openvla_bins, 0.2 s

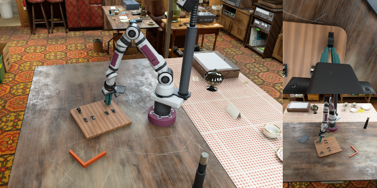R -210 56 1600, -16 68 71, 85 -27 45, 8. Camera 932, 3 -85 -52

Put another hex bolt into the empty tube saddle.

128 129 128 128 128 128 1
